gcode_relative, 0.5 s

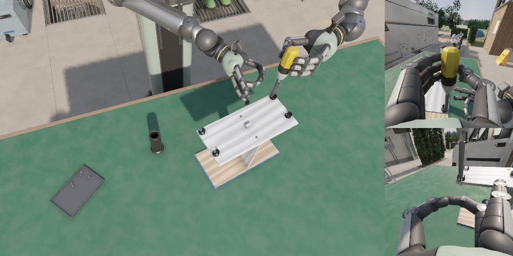R 416 172 950, 86 50 -13, 50 -86 0, 0, tips 0 -8 128, 23 89 140, 0 4 130, -23 78 145. L 481 181 1113, 25 -97 1, -97 -25 -1, 27, tips 0 24 145, 23 -21 146, 0 -20 146, -23 -20 147. Base. Camera 863 -233 1634, -46 18 -87, 33 94 2

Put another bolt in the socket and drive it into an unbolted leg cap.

T2 G91 G1 X-0.9 Y0.1 Z1.8 A0.0 B0.0 C0.0 S12.1
